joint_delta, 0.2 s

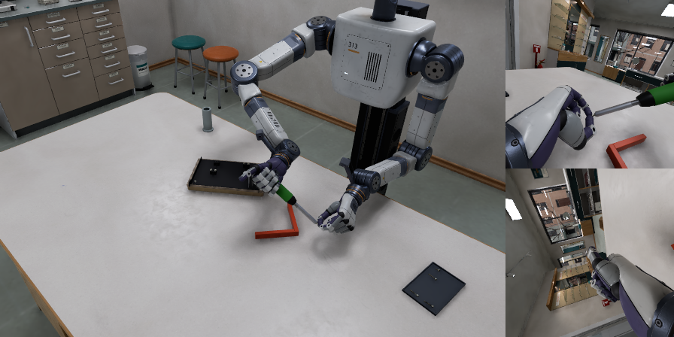R joints 73 17 -109 85 137 60 87, 674 52 243, 52 62 58, 82 -19 -54, 0, tips 54 100 78, 23 34 62, 5 29 64, -11 31 69, -28 42 75. L joints -5 -1 -5 107 -19 -27 75, 587 170 68, 73 -46 -51, -65 -71 -28, 0, tips 17 -40 106, 19 -52 107, 7 -45 63, -10 -43 56, -22 -42 51. Torso joints 681. Base. Camera 1298 573 856, -59 -55 -59, -68 74 0

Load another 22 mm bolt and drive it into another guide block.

R501500501502503499498500t500500500i499501500m500503495r500502497l500501500 L498513493498495511503500t500496498i501503498m500501500r500500500l501501501
